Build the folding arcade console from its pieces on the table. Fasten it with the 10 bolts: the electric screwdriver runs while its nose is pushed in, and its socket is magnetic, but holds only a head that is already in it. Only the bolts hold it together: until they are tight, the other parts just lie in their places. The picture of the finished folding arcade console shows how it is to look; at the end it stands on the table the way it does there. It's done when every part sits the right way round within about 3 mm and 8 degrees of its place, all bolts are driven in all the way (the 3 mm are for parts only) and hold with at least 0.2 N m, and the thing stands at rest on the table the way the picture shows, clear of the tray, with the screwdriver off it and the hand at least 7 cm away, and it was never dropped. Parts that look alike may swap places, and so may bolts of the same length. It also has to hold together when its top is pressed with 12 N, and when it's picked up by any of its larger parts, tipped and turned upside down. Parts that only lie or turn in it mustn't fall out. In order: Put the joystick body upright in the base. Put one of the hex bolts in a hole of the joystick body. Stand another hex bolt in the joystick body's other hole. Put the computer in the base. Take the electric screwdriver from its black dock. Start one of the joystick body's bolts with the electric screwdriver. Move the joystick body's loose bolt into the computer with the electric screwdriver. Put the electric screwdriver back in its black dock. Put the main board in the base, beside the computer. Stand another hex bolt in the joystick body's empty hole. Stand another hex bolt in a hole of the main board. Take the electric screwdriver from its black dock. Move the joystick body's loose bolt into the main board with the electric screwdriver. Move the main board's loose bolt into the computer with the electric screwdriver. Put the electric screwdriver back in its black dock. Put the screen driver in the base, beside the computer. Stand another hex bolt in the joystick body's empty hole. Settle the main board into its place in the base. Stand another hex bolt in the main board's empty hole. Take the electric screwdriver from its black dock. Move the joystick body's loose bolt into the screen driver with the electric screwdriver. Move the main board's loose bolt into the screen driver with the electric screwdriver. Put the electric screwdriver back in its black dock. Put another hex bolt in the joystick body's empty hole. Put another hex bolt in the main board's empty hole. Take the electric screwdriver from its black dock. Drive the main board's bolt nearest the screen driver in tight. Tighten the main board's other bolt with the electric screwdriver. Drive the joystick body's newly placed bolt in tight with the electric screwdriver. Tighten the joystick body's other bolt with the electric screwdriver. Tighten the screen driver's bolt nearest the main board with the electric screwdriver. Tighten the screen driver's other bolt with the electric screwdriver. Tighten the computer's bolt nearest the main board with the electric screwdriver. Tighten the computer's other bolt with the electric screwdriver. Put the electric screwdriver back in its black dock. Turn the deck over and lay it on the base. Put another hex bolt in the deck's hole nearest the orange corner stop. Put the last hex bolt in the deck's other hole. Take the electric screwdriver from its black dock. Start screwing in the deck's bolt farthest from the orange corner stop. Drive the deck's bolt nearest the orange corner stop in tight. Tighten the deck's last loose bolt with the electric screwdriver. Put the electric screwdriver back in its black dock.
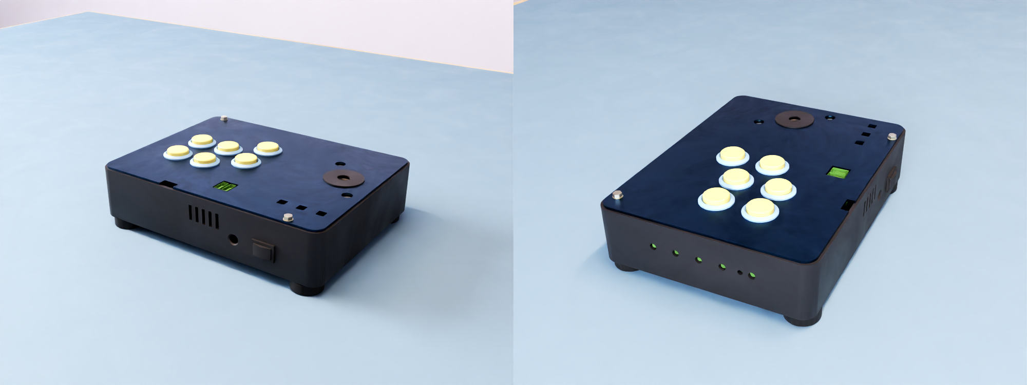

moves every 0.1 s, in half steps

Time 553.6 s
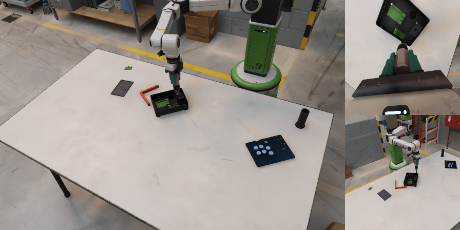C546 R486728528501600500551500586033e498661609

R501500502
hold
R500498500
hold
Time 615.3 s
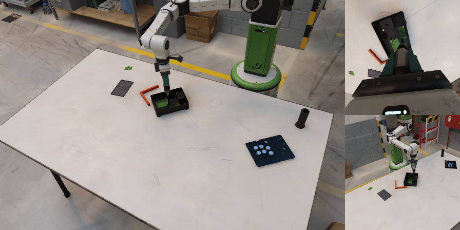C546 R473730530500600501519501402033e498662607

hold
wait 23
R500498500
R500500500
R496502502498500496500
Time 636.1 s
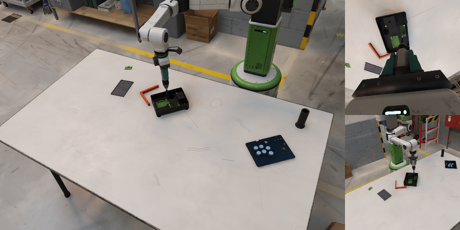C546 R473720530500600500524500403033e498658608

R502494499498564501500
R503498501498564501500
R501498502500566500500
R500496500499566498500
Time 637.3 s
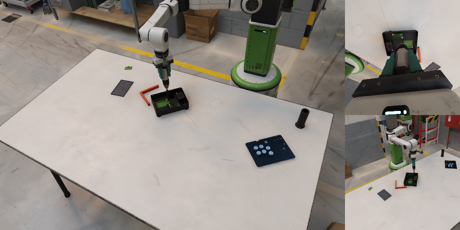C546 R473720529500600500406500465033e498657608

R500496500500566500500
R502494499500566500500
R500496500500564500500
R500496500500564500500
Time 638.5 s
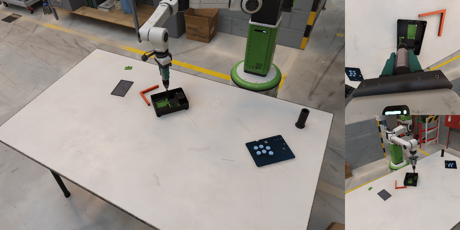C546 R473719529500600500455500589033e499655608

R503496501500564500500
R500498500500564500500
R500500500500566500500
R500496500500566500500
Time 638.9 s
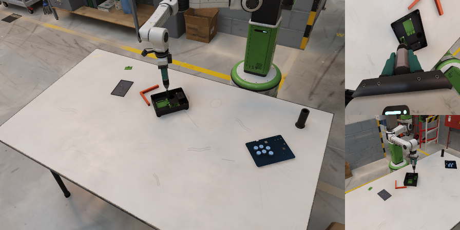C546 R473719529500600500502500600033e498656608

R501496502500564500500
R501498502500564500500
R501496502500566500500
R500496500500566500500
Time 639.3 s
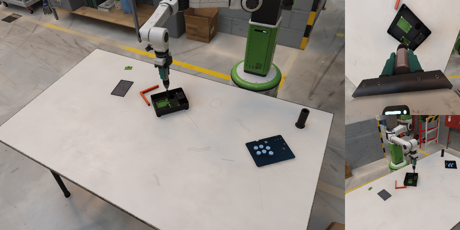C546 R473719529500600500549500587033e498655608

R500496500499564498500
R501496502499556498500
R501498502500546500500
R502498499500538500500
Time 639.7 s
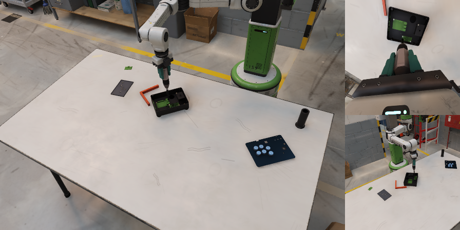C546 R473719530500600499580500560033e498655608

R502498499500534500500
R501496502500534500500
R501496502500530500500
R500496500500518500500
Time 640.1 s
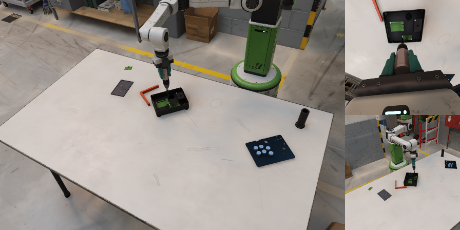C546 R473719530500600499592500539033e498654608

hold
R500498500500502500500
R501498502
hold
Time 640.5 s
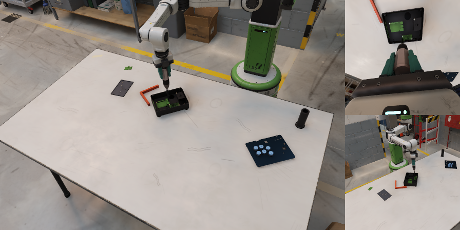C546 R473719530500600499593500535033e498654608

hold
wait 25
R500506500500508500500
R499516503500516500500
R498524505500524500500
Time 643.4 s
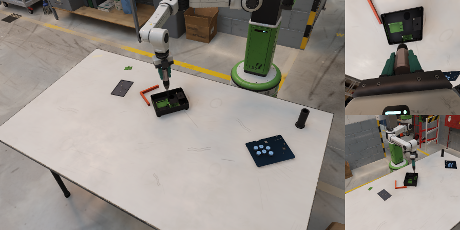C546 R473722530500600499595500530033e498655608

R498528505500528500500
R501526502500520500500
R501520502500510500500
R501510502
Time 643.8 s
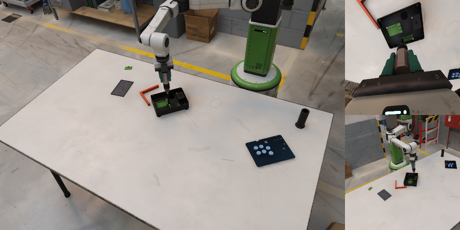C546 R473727530500600499599500516033e498658609

R501504502
hold
R502500499
hold
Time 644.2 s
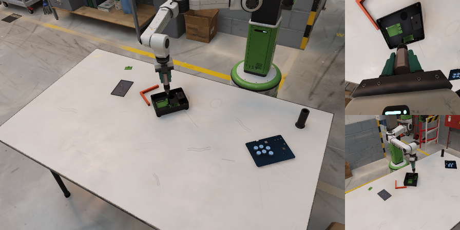C546 R473729531500600499599500516033e498659609

hold
R501498502
R501500502
hold
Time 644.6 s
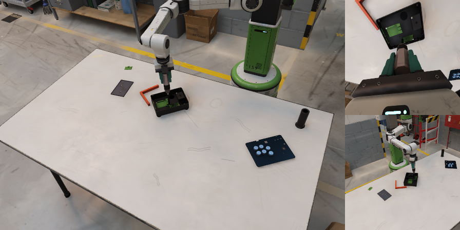C546 R473729531500600499599500516033e498659609

R500500500
R498500501500486500500
R498500501500468500500
R498500501500458500500
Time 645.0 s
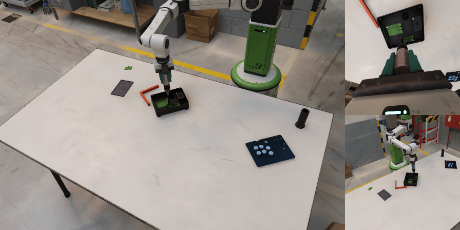C546 R473729531501600499596500527033e498659609

R499500498500456500500
R499500498500458500500
R500500500498458501500
R500500500498458501500
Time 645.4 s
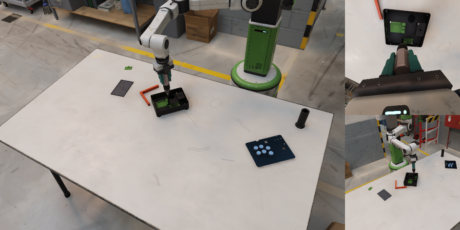C546 R473729531501600500583500556033e498659608

R500500500500458500500
R499500498500456500500
R500496500498456501500
R502496499498458501500
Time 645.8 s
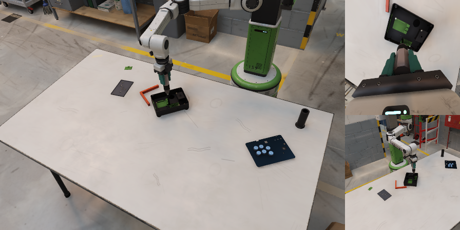C546 R473730531501600500561500579033e498660608

R499496498498458501500
R499496498500458500500
R499496498498458501500
R502496499498458501500
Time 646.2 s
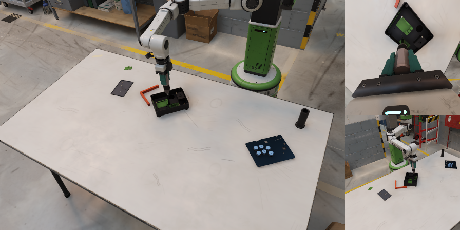C546 R472730530501600500533500594033e498660608

R502496499498458501500
R502496499498456501500
R499496498500456500500
R499496498500458500500
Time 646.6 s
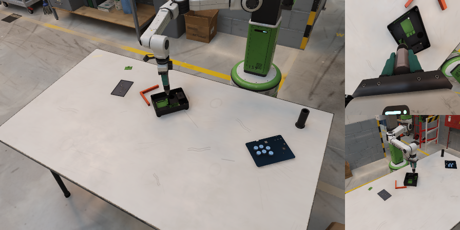C546 R473730530501600500501500600033e498660608

R502496499498458501500
R502496499498458501500e501508502
R499496498499458498500
R499498498499458498500
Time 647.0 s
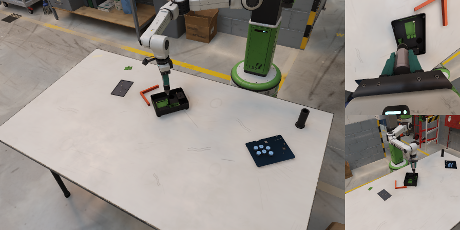C546 R473729530501600500470500595033e498660607

R502498499498458501500
R502496499498458501500
R500496500498458501500
R500496500500458500500
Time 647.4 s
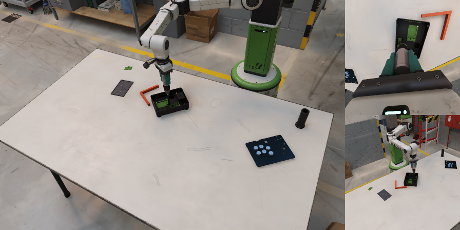C546 R473730530500600500442500581033e498661607

R502496499500458500500
R502496499500456500500
R501496502498456501500
R503496501498458501500
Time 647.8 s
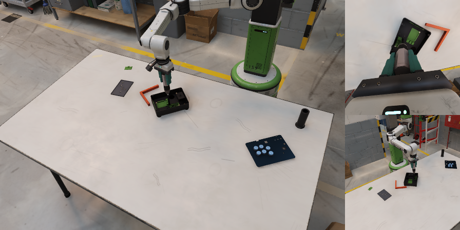C546 R473730530500600500419500558033e498660607

R502496499500458500500
R502496499500458500500
R502496499500458500500
R503496501500458500500
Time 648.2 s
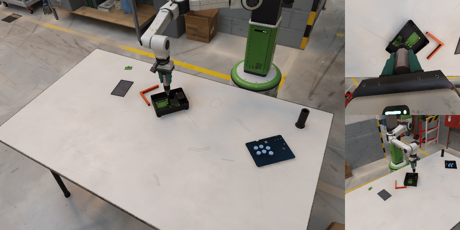C546 R473729530500600500405500530033e498660607

R502496499500456500500
R500496500500456500500e499508498
R500498500499458498500
R500498500500458500500
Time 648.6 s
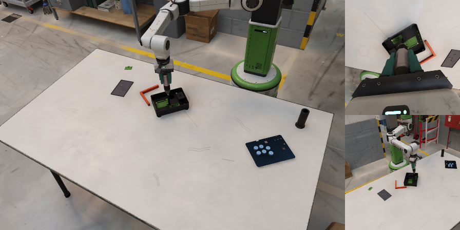C546 R473730530500600501400500498033e498661607

R503496501500458500500
R503498501500458500500
R501498502500460500500
R501496502500472500500
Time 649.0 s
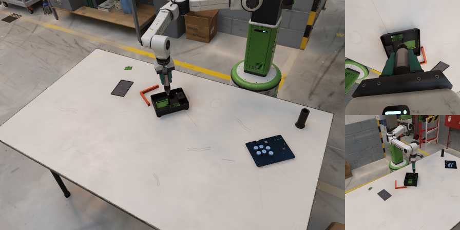C546 R474730530500600500405500467033e498661608

hold
hold
R500498500
hold
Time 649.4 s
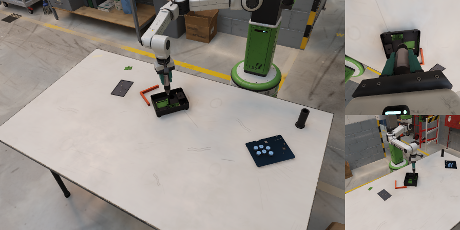C546 R474729530500600500407500463033e498661608

hold
hold
hold
hold
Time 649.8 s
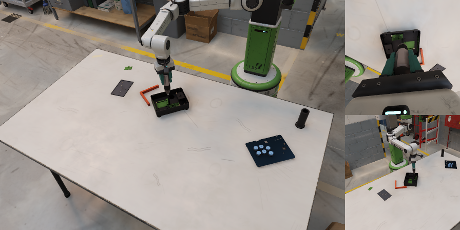C546 R474730530500600500407500463033e498661608

hold
hold
hold
hold
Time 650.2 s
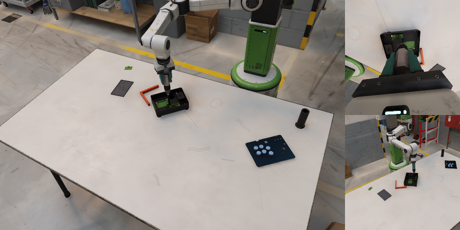C546 R474730530500600500407500463033e498661608

hold
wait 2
R500496500
R500494500
R500492500
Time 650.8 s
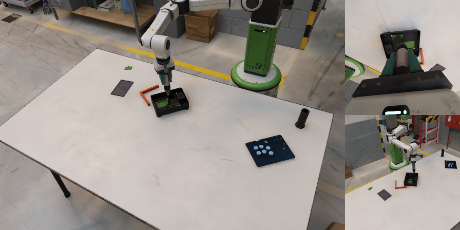C546 R473729530500600500407500463033e498661608

R500492500
hold
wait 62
R501494502
R501492502
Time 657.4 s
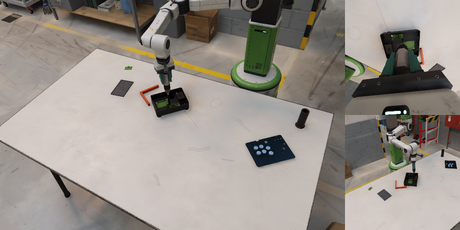C546 R473729530500600500407500463033e498660608

R501490502
R500484500
R500470500500502500500
R500454500500510500500
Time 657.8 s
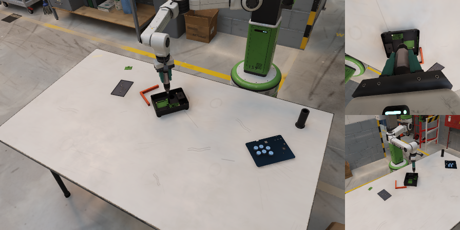C546 R473725530500600500407500463033e498659608

R499436503500528500500
R497424504500546500500
R496424504500558500500
R495430503500562500500
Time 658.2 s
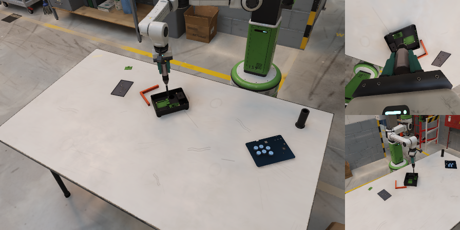C546 R473711530500600500400500493033e499651609

R494432505498564501500
R494436505498564501500
R494444505500564500500
R493452504500564500500
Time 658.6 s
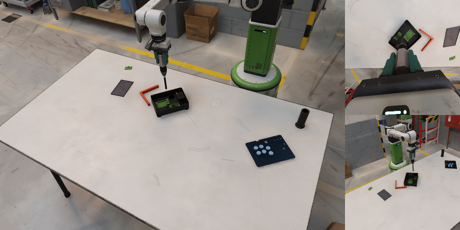C546 R471698531500600500408500540033e500643609

R494464505500564500500
R495476507500566500500
R495488507500564500500
R495500507500564500500
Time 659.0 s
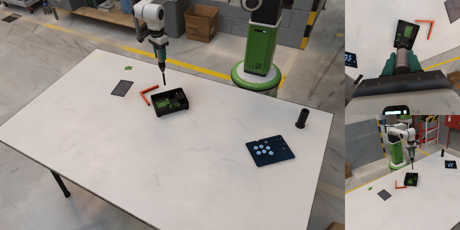C546 R470693533500600500437500578033e500639610

R495512507500564500500
R496524504500564500500
R496536504500564500500
R496544504500564500500
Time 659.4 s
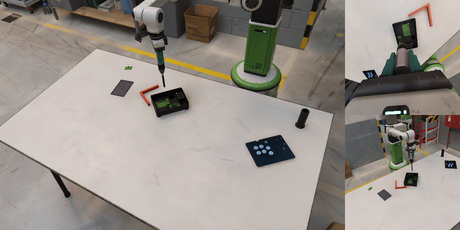C546 R469698534500600500480500598033e500641610

R496552504500564500500
R496558504500564500500
R496560504500562500500
R498556505500558500500
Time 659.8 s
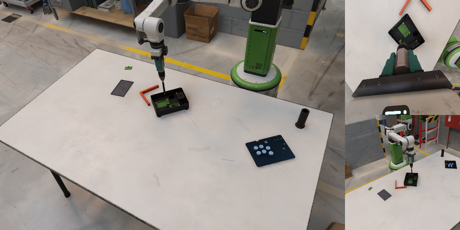C546 R468711535500600500527500596033e499646611

R498546505500550500500
R497534504499538498500e497526504
R497526504499522498500
R499518503500510500500
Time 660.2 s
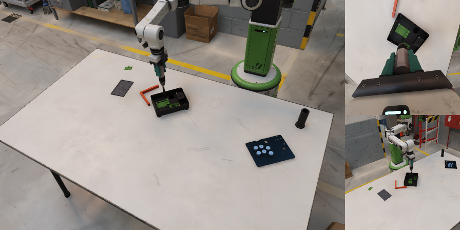C546 R467720535501600499553500585033e499651611

R501508502
R500498500500502500500
hold
hold
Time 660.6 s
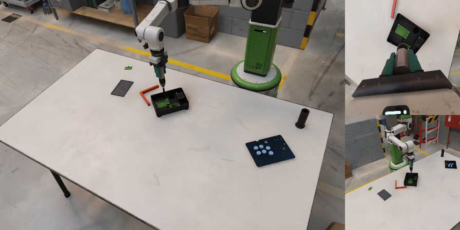C546 R467721536501600499555500584033e499652611

hold
hold
hold
hold
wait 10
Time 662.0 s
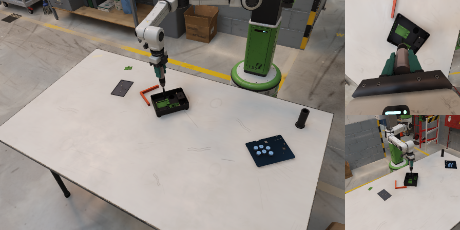C546 R467721536501600499555500584033e499652611

hold
hold
hold
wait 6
R501502502
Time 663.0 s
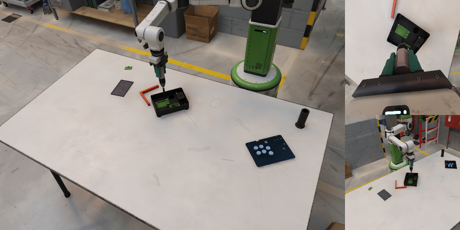C546 R467721536501600499555500584033e499652611

R501512502
R500524500
R500534500
R500536500
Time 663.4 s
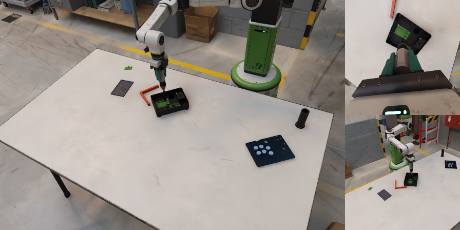C546 R467728536501600499555500584033e499655611

R500530500
R498522501
R499516503
R501510502
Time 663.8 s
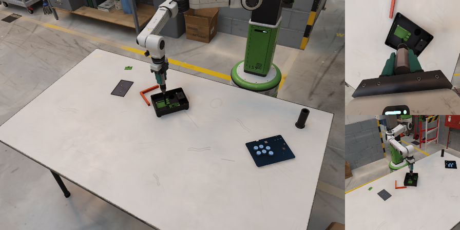C546 R467733536501600500555500584033e499658611

hold
R502500499
hold
R501498502
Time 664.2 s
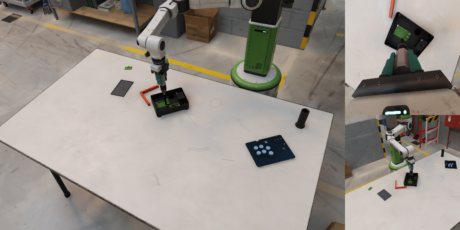C546 R467734536501600499555500584033e499659611

R502498504
hold
R500500500
hold
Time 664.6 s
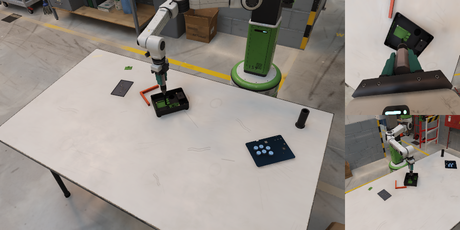C546 R467734536501600499555500584033e499659611

R500500500
hold
hold
hold
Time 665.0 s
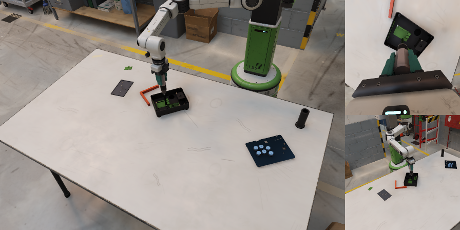C546 R467735536501600499555500584033e499659611

hold
hold
hold
hold
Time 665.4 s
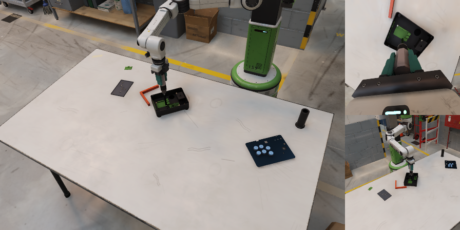C546 R467734536501600499555500584033e499659611

hold
R500498500
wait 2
R503498501
hold
